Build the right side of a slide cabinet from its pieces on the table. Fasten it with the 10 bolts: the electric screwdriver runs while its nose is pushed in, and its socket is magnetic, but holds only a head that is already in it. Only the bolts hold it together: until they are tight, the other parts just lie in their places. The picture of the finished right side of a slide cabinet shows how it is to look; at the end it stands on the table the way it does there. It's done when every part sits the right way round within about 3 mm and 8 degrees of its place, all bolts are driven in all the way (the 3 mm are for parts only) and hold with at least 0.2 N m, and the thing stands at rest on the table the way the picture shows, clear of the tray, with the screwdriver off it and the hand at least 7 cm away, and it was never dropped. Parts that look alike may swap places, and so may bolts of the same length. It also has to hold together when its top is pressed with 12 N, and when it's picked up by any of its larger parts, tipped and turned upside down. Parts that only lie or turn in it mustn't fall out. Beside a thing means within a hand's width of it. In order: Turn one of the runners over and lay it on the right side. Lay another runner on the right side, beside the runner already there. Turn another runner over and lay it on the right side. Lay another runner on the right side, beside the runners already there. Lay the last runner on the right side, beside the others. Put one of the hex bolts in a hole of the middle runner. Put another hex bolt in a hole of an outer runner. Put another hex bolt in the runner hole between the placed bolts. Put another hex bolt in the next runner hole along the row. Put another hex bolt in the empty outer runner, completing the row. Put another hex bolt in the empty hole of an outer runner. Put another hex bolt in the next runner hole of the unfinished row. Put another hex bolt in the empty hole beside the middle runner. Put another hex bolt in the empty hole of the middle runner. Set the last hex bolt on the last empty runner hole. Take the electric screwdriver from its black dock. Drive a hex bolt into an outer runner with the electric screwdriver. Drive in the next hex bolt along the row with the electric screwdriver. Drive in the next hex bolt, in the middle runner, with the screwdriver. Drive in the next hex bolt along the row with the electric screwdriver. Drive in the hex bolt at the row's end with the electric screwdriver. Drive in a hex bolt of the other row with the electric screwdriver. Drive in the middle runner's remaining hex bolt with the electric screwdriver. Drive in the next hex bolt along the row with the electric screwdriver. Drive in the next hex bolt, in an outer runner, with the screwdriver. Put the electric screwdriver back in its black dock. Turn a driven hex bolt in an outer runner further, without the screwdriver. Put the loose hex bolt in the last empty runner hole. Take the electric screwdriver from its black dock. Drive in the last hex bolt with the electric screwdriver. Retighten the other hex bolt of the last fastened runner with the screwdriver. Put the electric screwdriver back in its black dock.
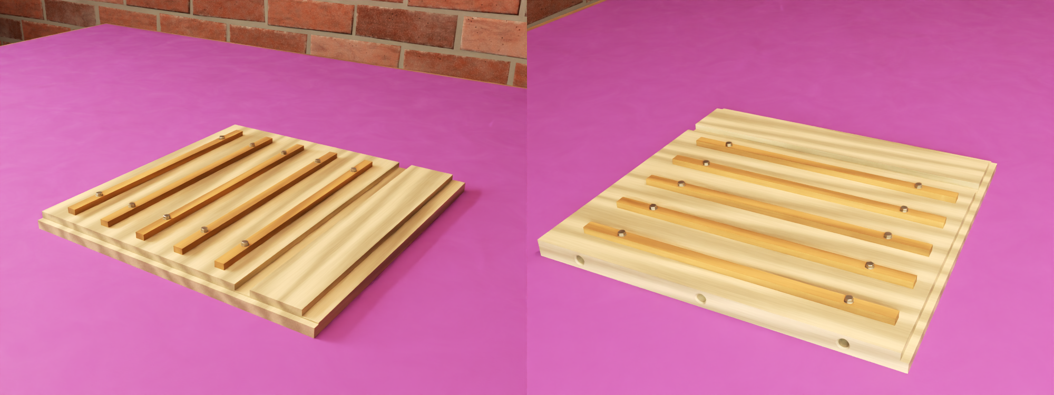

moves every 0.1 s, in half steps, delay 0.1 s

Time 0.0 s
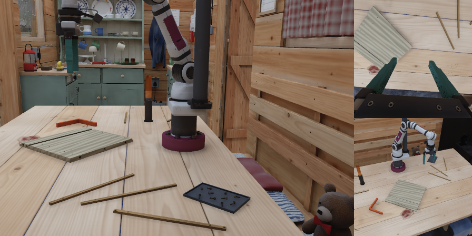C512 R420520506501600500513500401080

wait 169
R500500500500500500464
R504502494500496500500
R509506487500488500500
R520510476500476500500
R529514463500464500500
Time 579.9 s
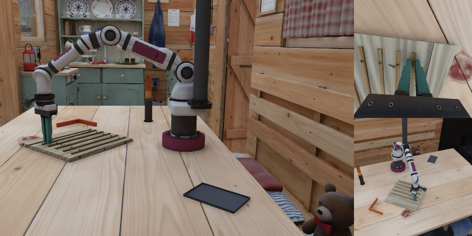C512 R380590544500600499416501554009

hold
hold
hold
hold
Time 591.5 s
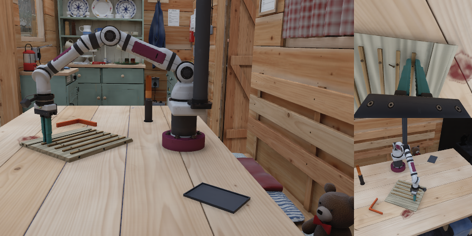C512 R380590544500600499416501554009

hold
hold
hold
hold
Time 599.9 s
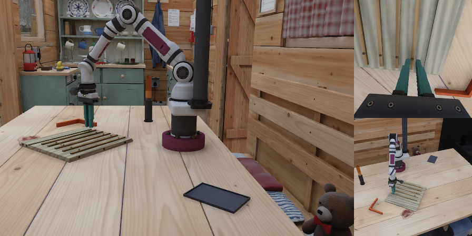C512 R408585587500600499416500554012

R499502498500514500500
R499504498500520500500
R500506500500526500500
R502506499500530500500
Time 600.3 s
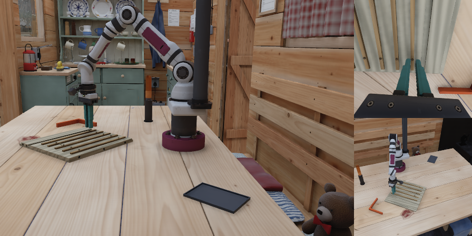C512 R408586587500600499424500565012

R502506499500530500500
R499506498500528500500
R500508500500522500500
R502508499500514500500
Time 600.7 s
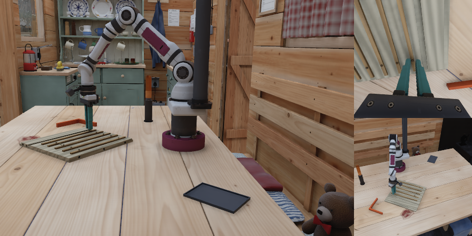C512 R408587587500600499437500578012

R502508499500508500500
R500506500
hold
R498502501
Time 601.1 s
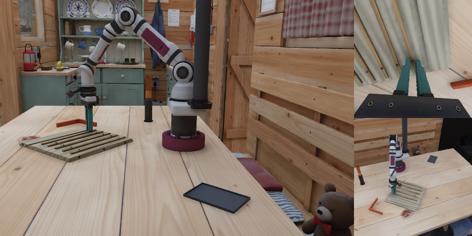C512 R408588587500600499441501581012

R498502501500500500488
hold
hold
hold
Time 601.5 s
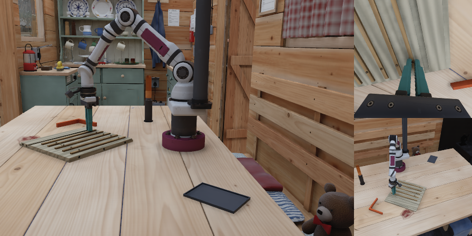C512 R408589587500600499441501581005

hold
hold
R498500501501500502500
hold
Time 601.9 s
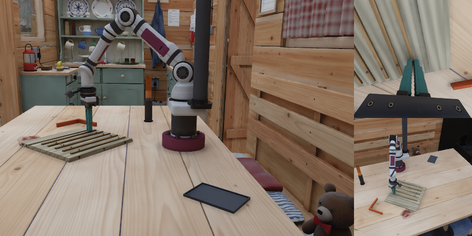C512 R408589587500600499441501581005

hold
hold
hold
hold
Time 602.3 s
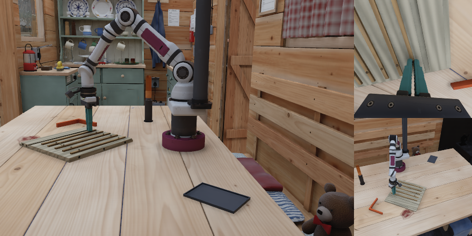C512 R408589587500600499441501581005

hold
hold
hold
hold
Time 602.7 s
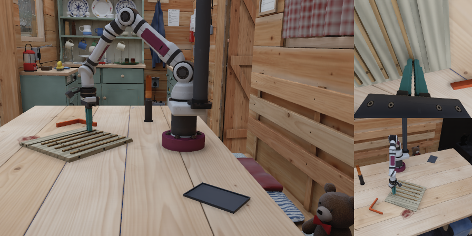C512 R408589587500600499441501581005

R500502500
R500504500
hold
R500506500
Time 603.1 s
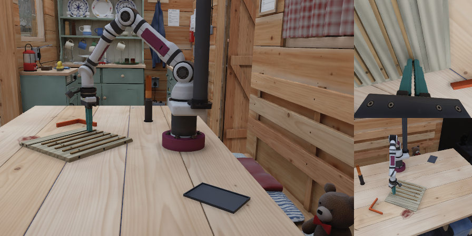C512 R408589587499600499441500581005

R500508500
hold
hold
hold
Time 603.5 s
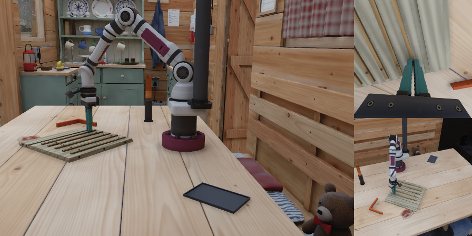C512 R408589587499600499441500581005

hold
hold
R500508500500498500500
R500508500500494500500
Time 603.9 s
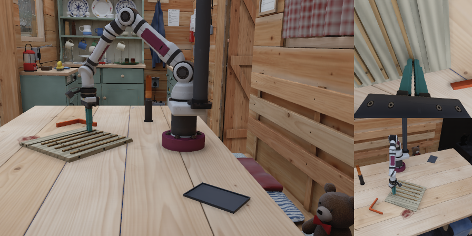C512 R408589587499600499441500581005

R500508500500488500500
R500508500500484500500
R500508500500482500500
R500508500500482500500
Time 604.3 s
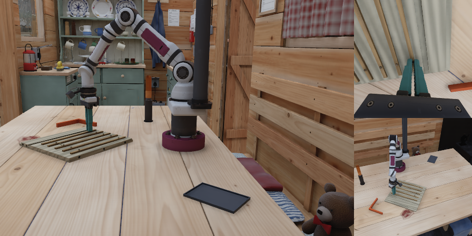C512 R408589587499600499434500575005

R500508500500484500500
R500508500500490500500
hold
hold
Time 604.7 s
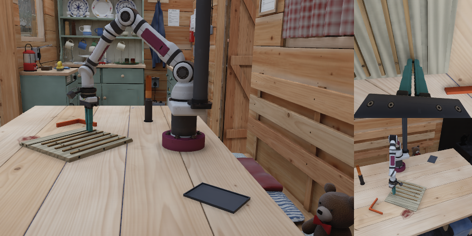C512 R408589587499600499429500570005

hold
hold
hold
hold
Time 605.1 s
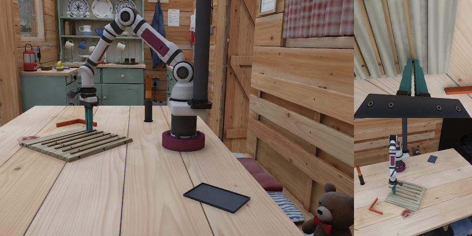C512 R408589587499600499429500570005

hold
hold
hold
hold
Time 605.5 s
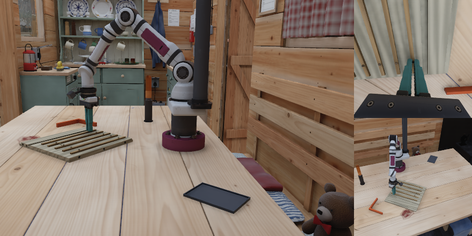C512 R408589587499600499429500570005

R500508500500496500500
R500508500500490500500
R500508500500484500500
R500508500500482500500
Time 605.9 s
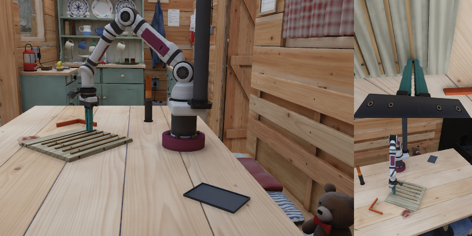C512 R408589587499600499426500567005

R501508502500482500500
R501510502500484500500
R501510502500486500500
hold
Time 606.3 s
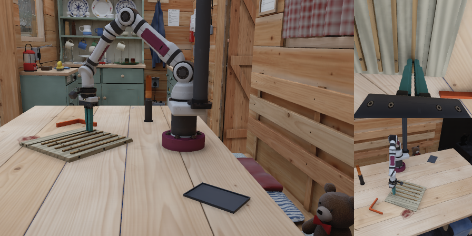C512 R408589587499600499419500558005

hold
hold
hold
hold
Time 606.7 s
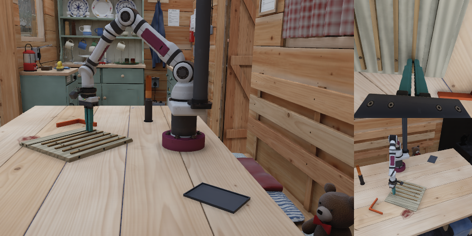C512 R408589587499600499418500557005

hold
hold
hold
hold
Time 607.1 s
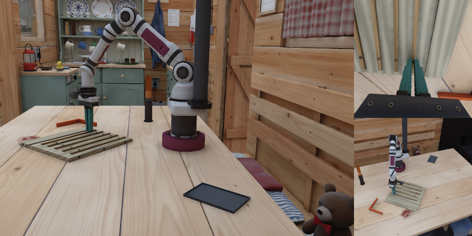C512 R408589587499600499417500556005

hold
hold
hold
hold
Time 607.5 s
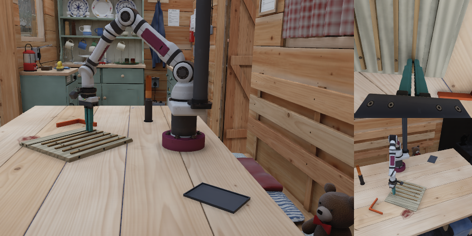C512 R408589587499600499417500556005

hold
hold
hold
hold
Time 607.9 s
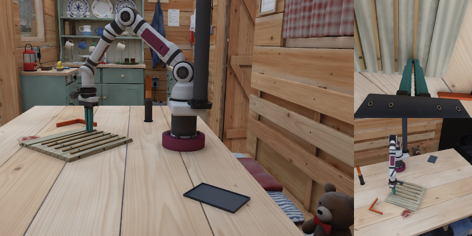C512 R408589587499600499417500556005

hold
hold
hold
hold
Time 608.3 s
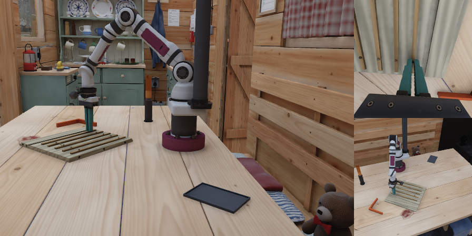C512 R408589587499600499417500556005

hold
hold
hold
hold
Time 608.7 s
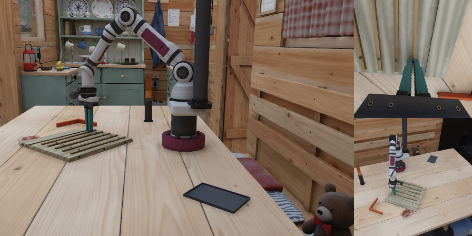C512 R408589587499600499417500556005

hold
hold
hold
hold
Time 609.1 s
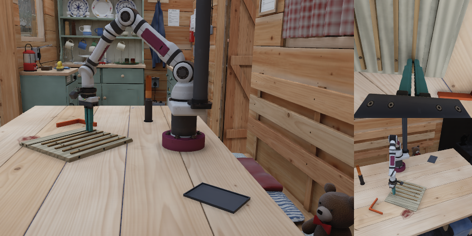C512 R408589587499600499417500556005

hold
hold
hold
R501510502500500500514
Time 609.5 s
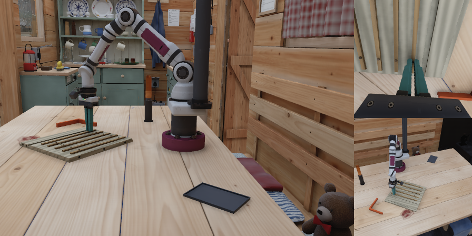C512 R408589587499600499417500556005

R501510502500498500508
hold
R501510502502500499500
hold
